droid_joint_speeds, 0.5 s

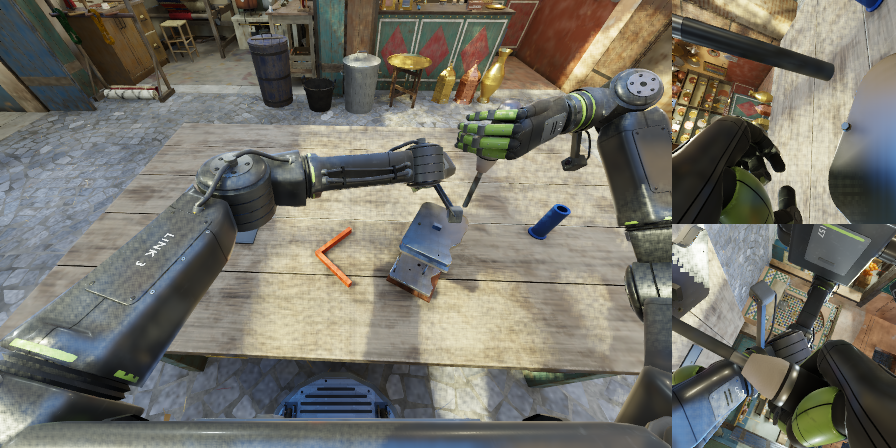R joints 58 50 -25 78 134 -96 -138, 499 -236 331, 52 79 -32, -84 55 1, 0, tips 15 42 123, 21 49 125, 4 45 122, -12 47 122, -27 50 109. L joints 87 -12 -93 65 41 -52 27, 572 -226 167, 50 10 -86, -48 86 -18, 6, tips 18 -32 107, 18 -62 108, 7 -44 74, -10 -40 66, -21 -39 59. Torso joints 366. Base. Head 0 50. Camera 101 -3 570, 64 0 -77, 0 -100 0

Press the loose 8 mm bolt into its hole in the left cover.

[-0.59, 0.50, 0.32, 0.40, 0.14, 0.42, 0.26, 1.00, 0.000, 0.000, 0.000, 0.000, 0.000, 0.000, 0.000, 0.000, 0.000, 0.000, 0.000, 0.000, 0.000, 0.000, 0.000, 0.11, -0.06, 0.27, -0.10, 0.65, -0.16, -0.25, 0.93, 0.000, 0.000, 0.000, 0.000, 0.000, 0.000, 0.000, 0.000, 0.000, 0.000, 0.000, 0.000, 0.000, 0.000, 0.000, -0.008, 0.000, 0.000, 0.000, 0.00, 0.00]
